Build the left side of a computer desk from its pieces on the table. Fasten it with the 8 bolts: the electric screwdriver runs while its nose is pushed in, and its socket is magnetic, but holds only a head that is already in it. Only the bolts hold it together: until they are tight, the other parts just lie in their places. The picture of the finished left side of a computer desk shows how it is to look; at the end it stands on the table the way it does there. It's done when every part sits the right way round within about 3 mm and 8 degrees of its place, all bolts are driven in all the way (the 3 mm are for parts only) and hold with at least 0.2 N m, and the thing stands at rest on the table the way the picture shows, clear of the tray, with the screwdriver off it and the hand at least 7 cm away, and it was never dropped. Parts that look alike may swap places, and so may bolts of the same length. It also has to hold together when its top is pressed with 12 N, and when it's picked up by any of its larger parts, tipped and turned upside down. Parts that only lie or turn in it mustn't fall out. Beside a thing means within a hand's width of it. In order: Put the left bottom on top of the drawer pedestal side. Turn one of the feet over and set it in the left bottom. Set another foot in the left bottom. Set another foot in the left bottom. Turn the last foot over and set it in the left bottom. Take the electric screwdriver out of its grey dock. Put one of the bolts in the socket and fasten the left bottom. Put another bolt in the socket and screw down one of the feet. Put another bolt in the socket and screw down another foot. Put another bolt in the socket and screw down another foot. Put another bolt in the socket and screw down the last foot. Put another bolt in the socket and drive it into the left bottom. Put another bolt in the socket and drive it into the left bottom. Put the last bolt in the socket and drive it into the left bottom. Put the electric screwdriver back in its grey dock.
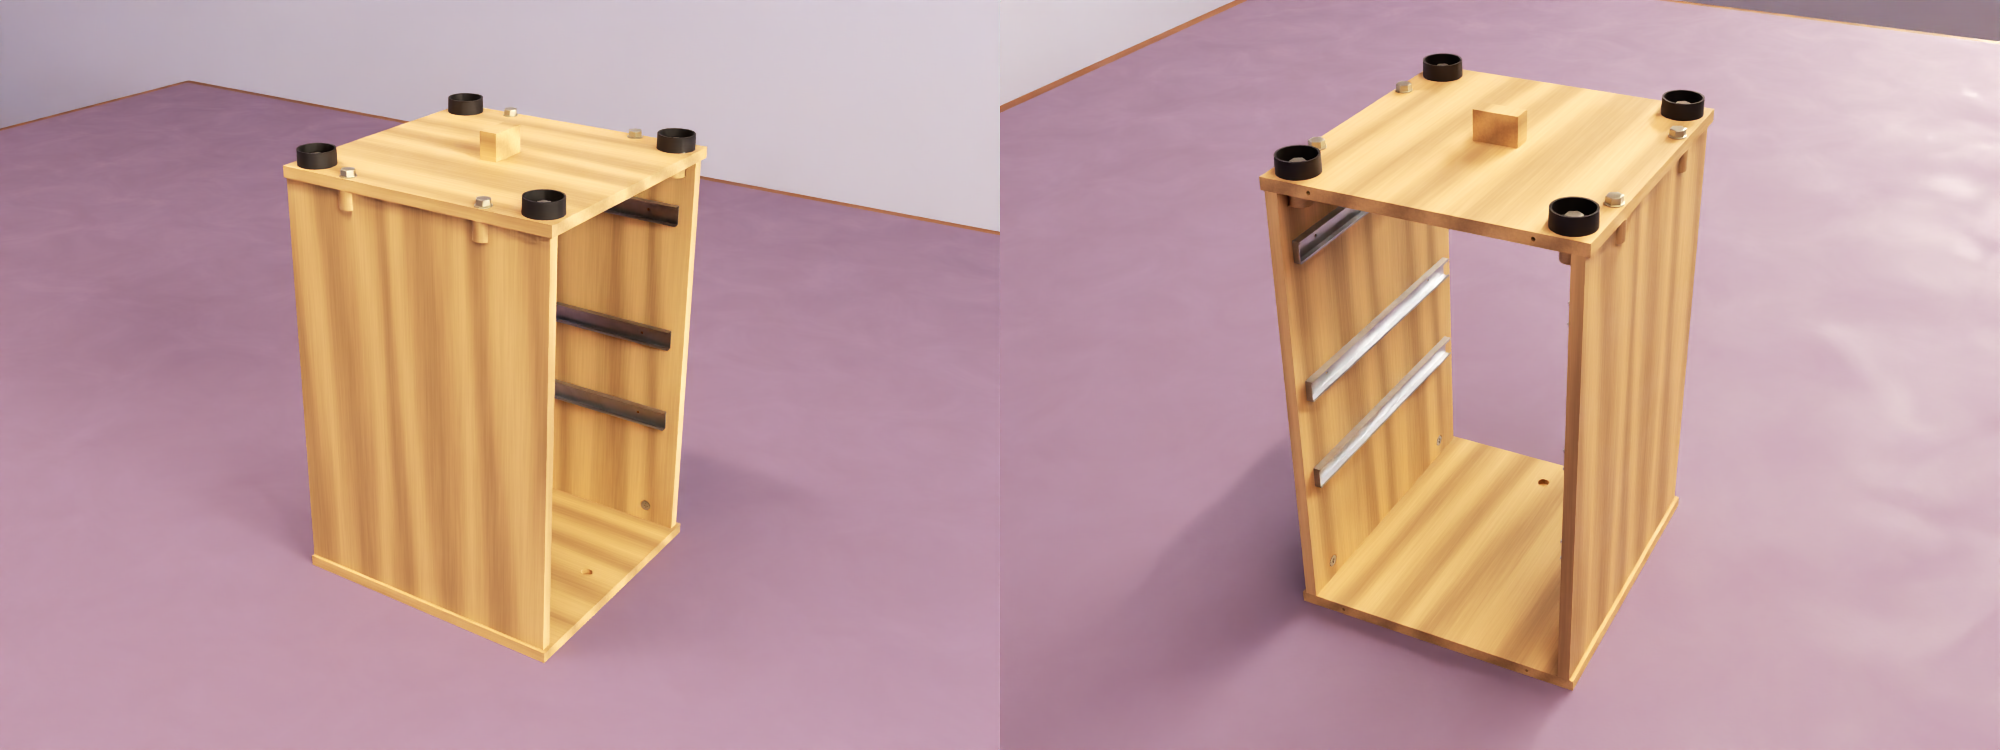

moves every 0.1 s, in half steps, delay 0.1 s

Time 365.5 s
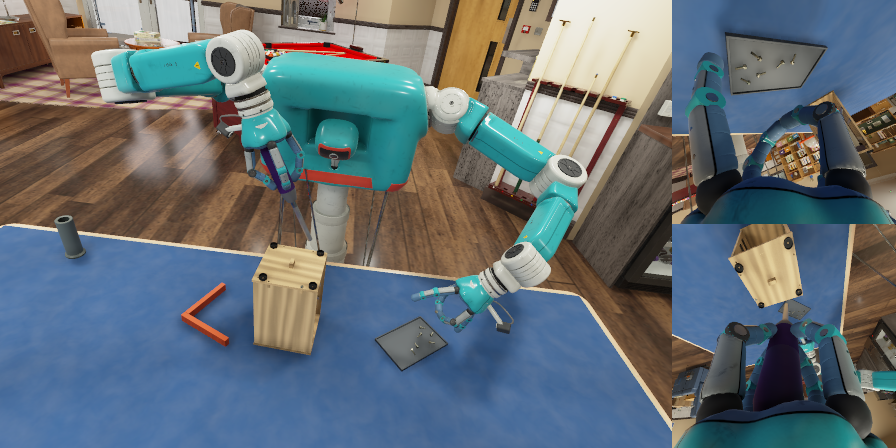C533 R491581402540592494586466538025t500481623i519500623m500519622r481500623e409553436 L576649395434575506492501400000t500505611i579500620m500494611r421500620e646589454

R572542498488482484500i471496481m501475485r530496480 L514482502480522517500
R568558499487482482500i471496481m501475485r530496480 L506488501490512510500
R565572498485482482500i470496481m501475485r530496480
R567572497485482482500i470496481m501475485r530496480
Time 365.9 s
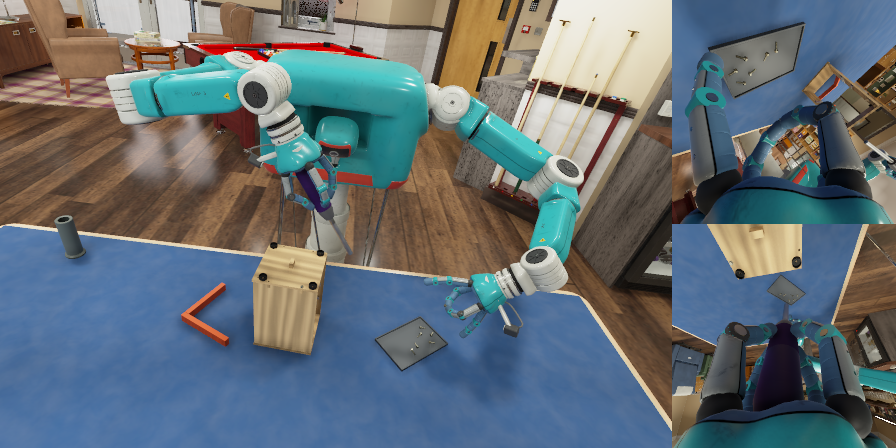C533 R505590401550586493576460551025t500481623i519500623m500519622r481500623e414561433 L578647395427567507479487403000t500505611i579500620m500494611r421500620e646590455

R567574497483482483500i470496481m501475485r530496480
R565570498484484484500i471496481m501475485r530496480
R560568499484486484500i471496482m501475486r530496481
R548552498486488488500i471496482m501475486r530496481
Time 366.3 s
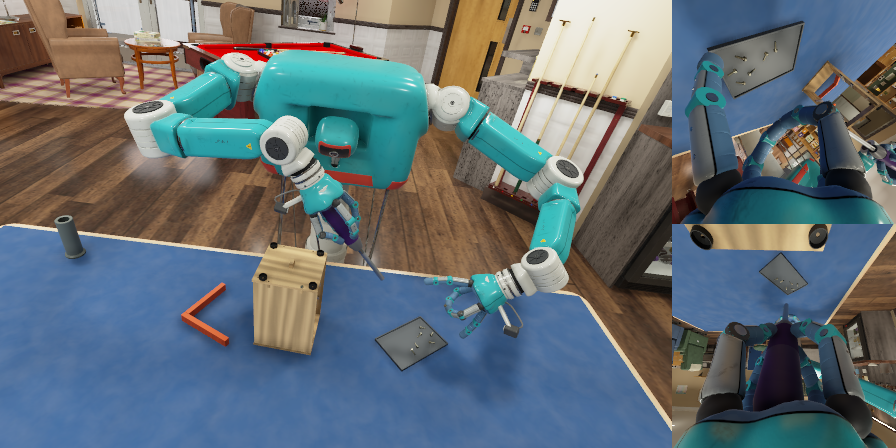C533 R522608400563577491562458566025t500481623i519500623m500519622r481500623e422578432 L578647395426567507479487403000t500505611i579500620m500494611r421500620e646590455

R530532501491492491500i470496481m501475485r530496480e516524498
R514512502i470496481m501475485r530496480
Ri471496481m501475485r530496480
Ri471496482m501475485r530496481 L498494501
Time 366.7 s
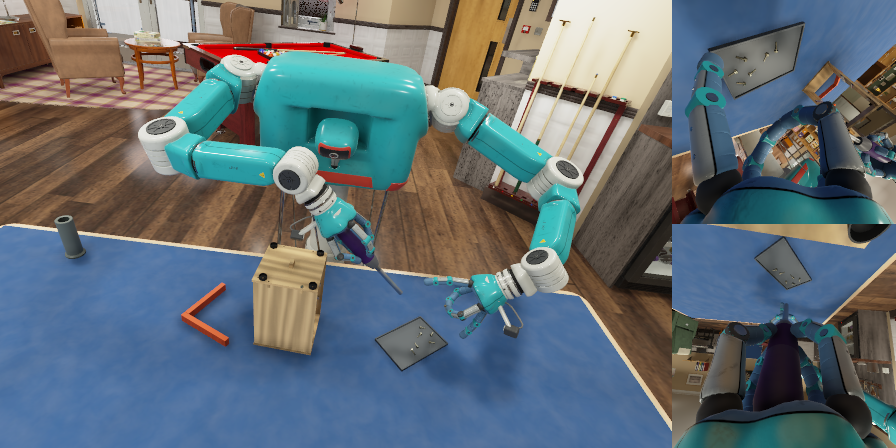C533 R528615400568573490556458571025t500481623i519500623m500519622r481500623e424582432 L578647395427567507479487403000t500505611i579500620m500494611r421500620e646591455

Ri471496482m501475485r530496481
Ri471496481m501475485r530496480
Ri470496481m501475485r530496480
Ri471496481m501475485r530496480
R501494502i471496482m501475485r530496481
Ri471496482m501475485r530496481
